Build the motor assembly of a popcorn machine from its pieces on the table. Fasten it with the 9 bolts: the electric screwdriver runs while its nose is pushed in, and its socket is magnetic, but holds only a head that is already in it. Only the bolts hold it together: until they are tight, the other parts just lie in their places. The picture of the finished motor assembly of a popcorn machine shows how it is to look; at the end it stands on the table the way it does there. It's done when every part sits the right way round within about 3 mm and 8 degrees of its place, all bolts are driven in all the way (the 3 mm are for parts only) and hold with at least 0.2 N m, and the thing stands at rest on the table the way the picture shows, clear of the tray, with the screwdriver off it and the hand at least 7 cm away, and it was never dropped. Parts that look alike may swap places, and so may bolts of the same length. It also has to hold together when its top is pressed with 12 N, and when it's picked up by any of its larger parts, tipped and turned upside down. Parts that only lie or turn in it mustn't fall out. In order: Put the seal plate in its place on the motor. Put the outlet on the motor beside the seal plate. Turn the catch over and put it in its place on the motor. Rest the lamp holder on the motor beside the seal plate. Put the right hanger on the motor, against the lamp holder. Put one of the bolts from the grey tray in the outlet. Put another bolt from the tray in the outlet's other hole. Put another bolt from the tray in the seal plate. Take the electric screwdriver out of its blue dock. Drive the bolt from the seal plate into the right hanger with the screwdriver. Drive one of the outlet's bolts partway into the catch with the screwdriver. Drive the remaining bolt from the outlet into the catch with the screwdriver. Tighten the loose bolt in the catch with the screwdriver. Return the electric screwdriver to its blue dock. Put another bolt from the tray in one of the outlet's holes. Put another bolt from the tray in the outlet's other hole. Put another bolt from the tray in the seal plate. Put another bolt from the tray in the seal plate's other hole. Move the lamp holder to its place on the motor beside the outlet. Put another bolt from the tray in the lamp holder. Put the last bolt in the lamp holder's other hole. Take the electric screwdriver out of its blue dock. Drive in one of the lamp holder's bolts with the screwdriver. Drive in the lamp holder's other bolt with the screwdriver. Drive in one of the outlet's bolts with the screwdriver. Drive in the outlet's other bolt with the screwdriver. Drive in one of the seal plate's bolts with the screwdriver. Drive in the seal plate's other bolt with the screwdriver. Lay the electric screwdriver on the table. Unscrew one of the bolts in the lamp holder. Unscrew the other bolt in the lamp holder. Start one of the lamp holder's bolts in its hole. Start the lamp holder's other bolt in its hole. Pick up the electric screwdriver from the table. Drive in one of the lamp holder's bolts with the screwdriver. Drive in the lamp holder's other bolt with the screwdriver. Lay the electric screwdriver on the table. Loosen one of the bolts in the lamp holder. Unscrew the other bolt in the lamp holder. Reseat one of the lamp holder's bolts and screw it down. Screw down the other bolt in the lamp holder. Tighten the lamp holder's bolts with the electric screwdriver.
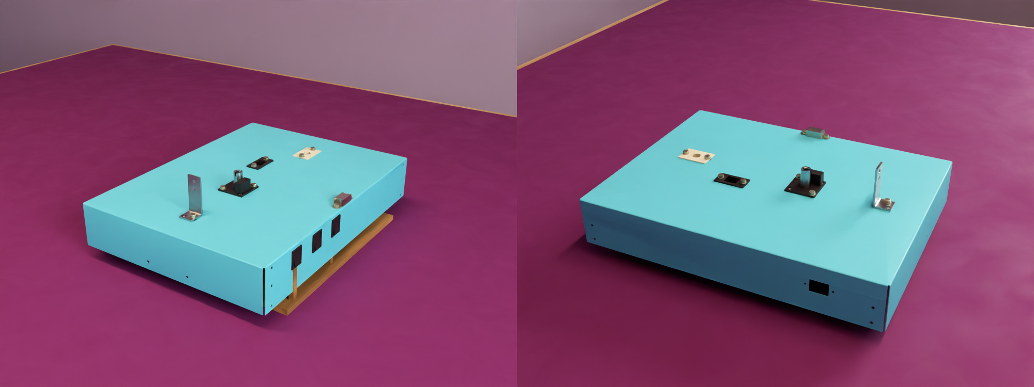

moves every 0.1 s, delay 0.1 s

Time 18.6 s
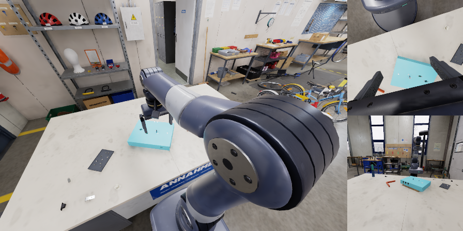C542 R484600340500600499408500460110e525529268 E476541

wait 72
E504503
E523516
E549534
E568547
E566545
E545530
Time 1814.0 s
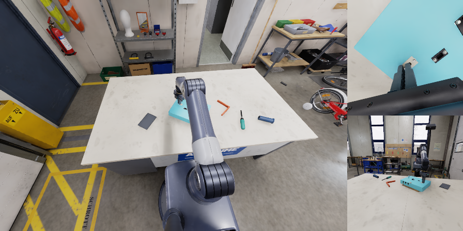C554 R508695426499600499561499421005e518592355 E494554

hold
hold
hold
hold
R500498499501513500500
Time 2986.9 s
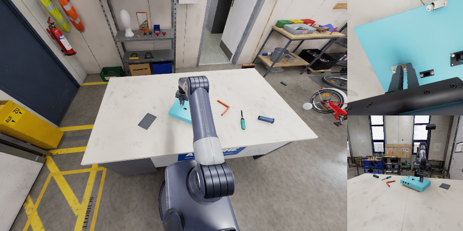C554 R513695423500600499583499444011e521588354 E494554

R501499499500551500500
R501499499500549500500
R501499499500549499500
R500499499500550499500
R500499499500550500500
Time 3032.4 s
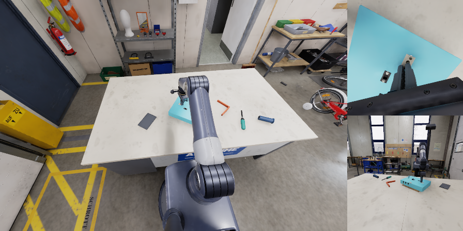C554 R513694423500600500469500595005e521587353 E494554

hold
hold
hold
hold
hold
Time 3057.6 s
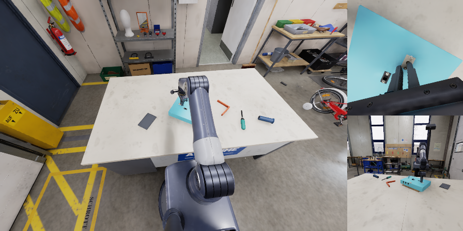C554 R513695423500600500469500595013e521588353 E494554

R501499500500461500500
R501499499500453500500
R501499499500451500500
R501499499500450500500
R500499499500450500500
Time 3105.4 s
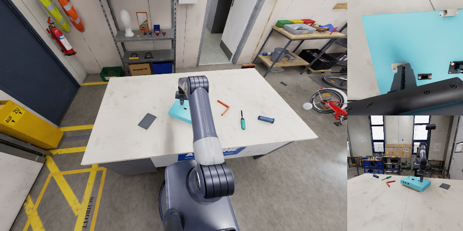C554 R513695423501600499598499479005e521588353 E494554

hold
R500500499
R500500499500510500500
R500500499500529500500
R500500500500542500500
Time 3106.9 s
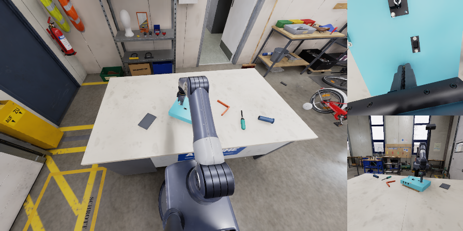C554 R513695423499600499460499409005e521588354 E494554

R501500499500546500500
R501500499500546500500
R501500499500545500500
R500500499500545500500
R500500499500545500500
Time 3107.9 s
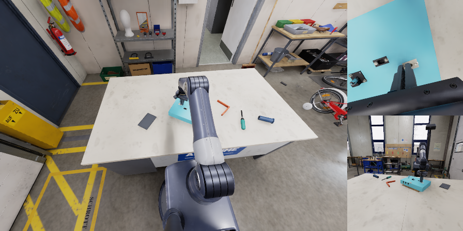C554 R513695423500600500416500555005e521588354 E494554

R500500499500546500500
R500500499500535500500
R500500499501516500500
hold
R500500500500500500500
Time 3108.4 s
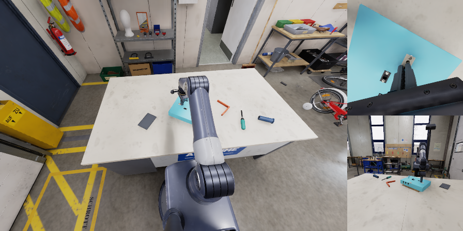C554 R513695423500600500469500595005e521587353 E494554

hold
hold
hold
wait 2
R500500499500500501514
R500500499500500501508
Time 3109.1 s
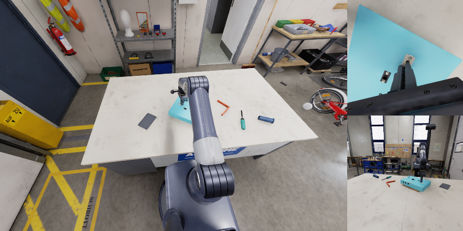C554 R513695423500600500469500595005e521588354 E494554

hold
hold
hold
R500499500
R500499500501499500500
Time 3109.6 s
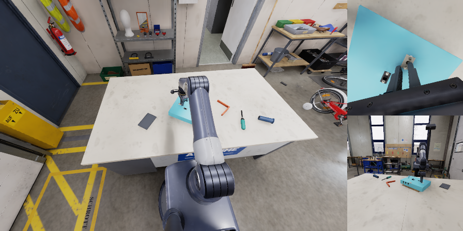C554 R513695423499600500469500595013e521588354 E494554

R500499499500485500500
R500499499500465500500
R500500499500453500500
R501499499500451500500
R500499499500450500500
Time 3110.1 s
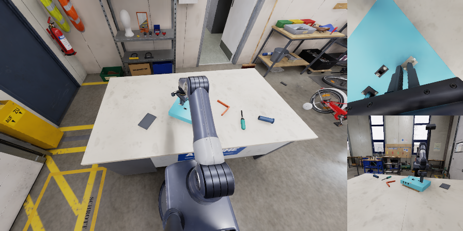C554 R513695423499600500425500566013e521588354 E494554

R500499499500450500500
R500499499500450500500
R500499499500451500500
R500499499500450500500
R501500499500450500500
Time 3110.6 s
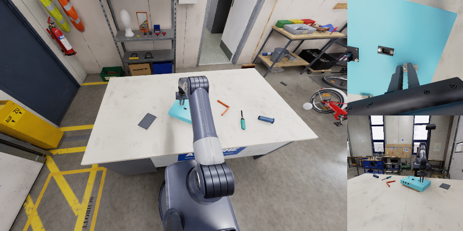C554 R513695423499600499403499477013e521588354 E494554

R502500499500450500500
R502499499500451500500
R501498499500450500500
R500499499500450500500
R500499499500450500500
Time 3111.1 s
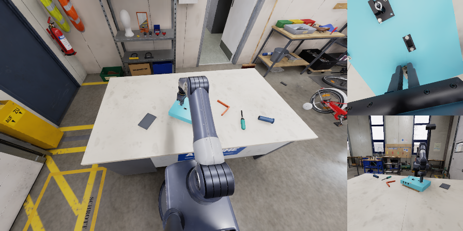C554 R513695423500600499454499411013e521588354 E494554

R500499499500450500500
R500499499500450501500
R501500499500450501500
R501500500500450500500
R501499500500450500500
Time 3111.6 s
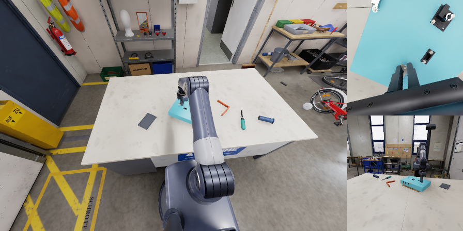C554 R513695423500600498554499416013e521588354 E494554

R500499499501450500500
R501499499501452500500
R500499499500466500500
R500499499500486500500
R500499499500497500500
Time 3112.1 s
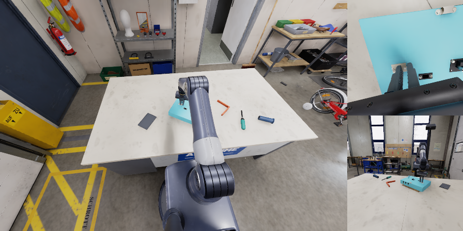C554 R513695423501600499597499477013e521588354 E494554

R501499499
hold
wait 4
R500501499
R501502499
R501502499
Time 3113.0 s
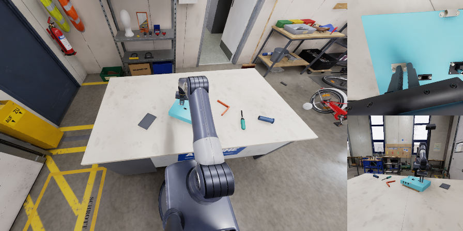C554 R513695423501600499598499479013e521588354 E494554

hold
hold
hold
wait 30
R501502500
R500504500
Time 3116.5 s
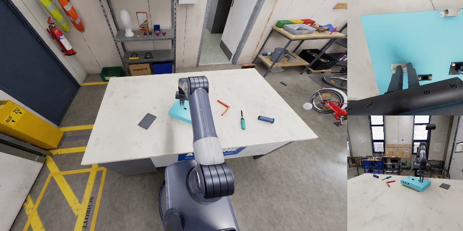C554 R513695423500600499598499479013e521588354 E494554

R500506500
R500509499500500499500
R500511499499500498500
hold
R500511499499500499500
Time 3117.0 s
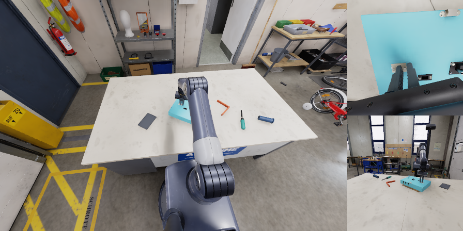C554 R513695424502600499598498479012e520589355 E494554

R501511498498500500500
R501511498497500501500
R501511498498500502500
R501511499500501502500
R500511499502501500500
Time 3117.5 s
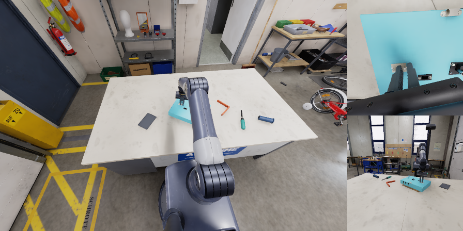C554 R513695424499600497598501479012e521590355 E494554

R500511499503500499500
R500511499503500498500
R500511499502500497500
R501511499501500496500
R501511499499500497500
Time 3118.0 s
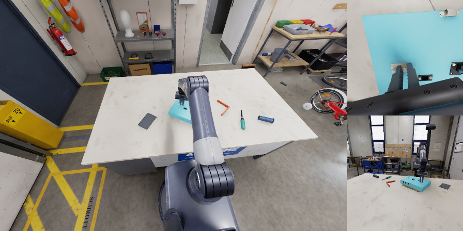C554 R513695424501600502598499479012e520588354 E494554

R501511499497500499500
R500512498496500500500
R500512498498500500500
R500512498500500501500
hold
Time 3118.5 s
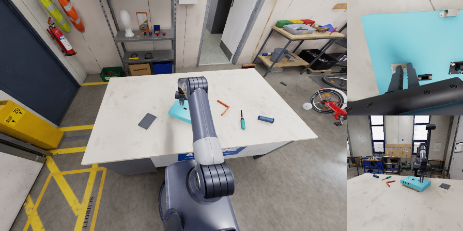C554 R513695424501600499598499479012e520589355 E494554

R501511499500500501500
hold
hold
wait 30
R500509498
R500505498
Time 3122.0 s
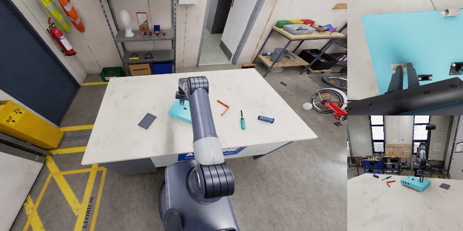C554 R513695424500600499598500479012e521589355 E494554

R500502498
R500500498
R500499499
R500497499
hold
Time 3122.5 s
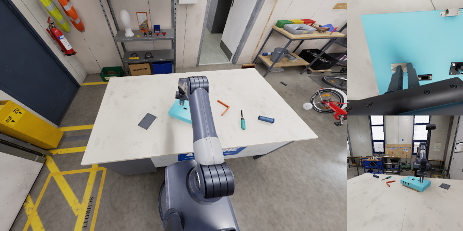C554 R513695423500600499598500479013e521588354 E494554

R501498499
hold
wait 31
R501500500
hold
hold
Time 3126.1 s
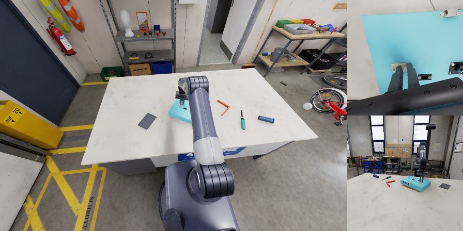C554 R513695423500600499598500479013e521588354 E494554

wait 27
R500499499500500500487
hold
hold
hold
hold
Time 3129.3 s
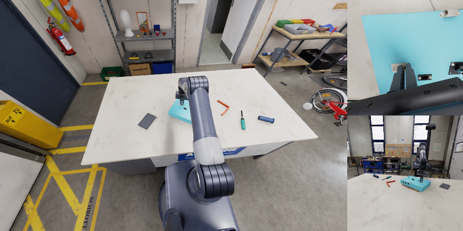C554 R513695423500600499598499479006e521588354 E494554

hold
hold
hold
hold
hold
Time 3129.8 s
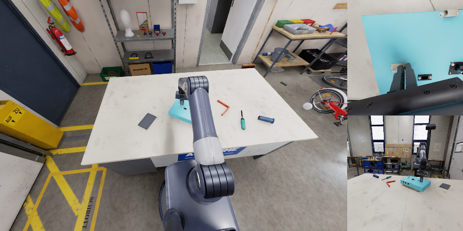C554 R513695423500600499598499479006e521588354 E494554

hold
hold
hold
hold
R500499499500508500500
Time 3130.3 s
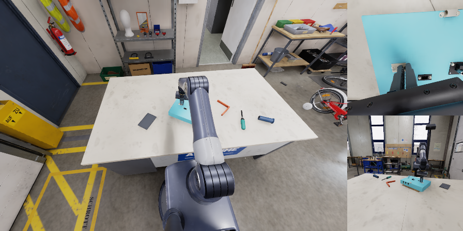C554 R513695423500600499598499479006e521588354 E494554

R500499499500525500500
R500499498500539500500
R500500499500544500500
R500500499500546500500
R500500499500545500500
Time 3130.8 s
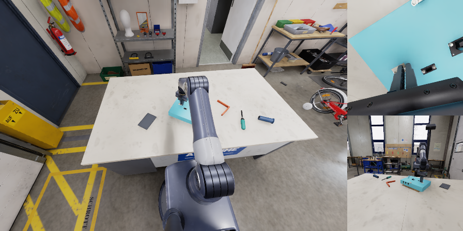C554 R517693421501600499575499433006e524586352 E494554

R500500499500546500500
R500500499500546500500
R500500499500546500500
R500500499500545501500
R501500499500545501500
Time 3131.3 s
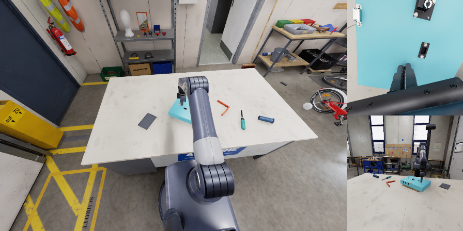C554 R513695423500600499488499401006e521588354 E494554

R501500499500545500500
R501500499500546500500
R501500499500546500500
R501500499500546500500
R500500499500545500500
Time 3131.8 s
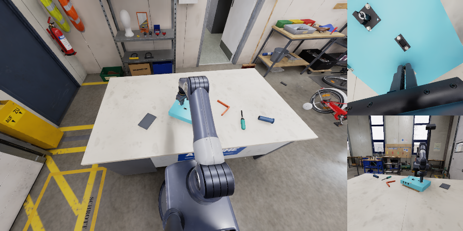C554 R513695423499600499416499445006e521588354 E494554

R500500499500546500500
R500500499500546500500
R501500499500545500500
R501500499500546500500
R500500498500546500500
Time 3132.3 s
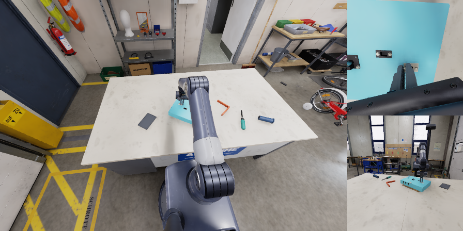C554 R513695423500600500402500520006e521588354 E494554

R500500498500545500500
R500500498500544500500
R501500498500546500500
R501500498500538501500
R501500498500521501500
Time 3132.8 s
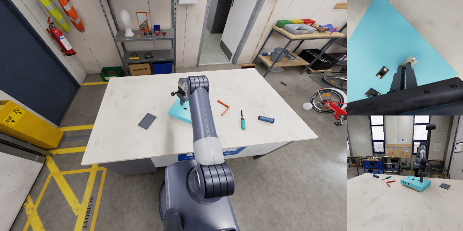C554 R513695423500600501459499591006e521587353 E494554

R500500498499506500500
hold
hold
hold
hold
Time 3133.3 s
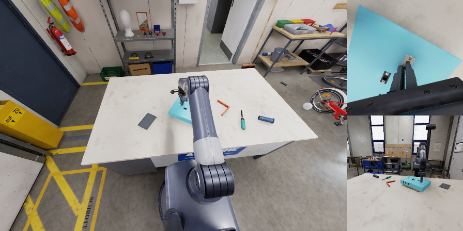C554 R517693421500600500470500595006e524586351 E494554

R501500498500500500515
R501500498500500500507
R500499499500499500500
R500499500500486500500
R500499500500466500500
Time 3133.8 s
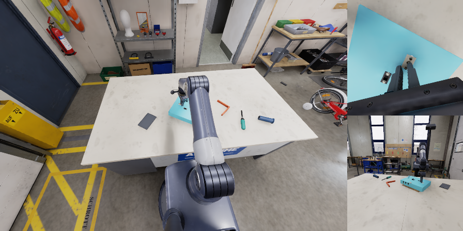C554 R513695423500600500470500595013e521587353 E494554

R501499499500454500500
R501499499500451500500
R500499499500450500500
R500499499500450500500
R500499499500450500500
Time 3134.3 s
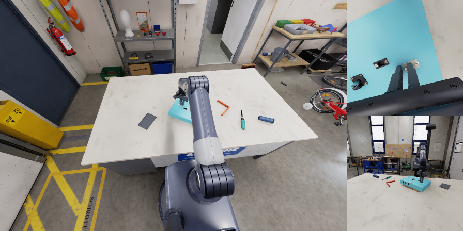C554 R513695423499600500410500543013e521588353 E494554

R501499500500451500500
R501499500500451500500
R500500499500451500500
R500500499500451500500
R500499499500451500500
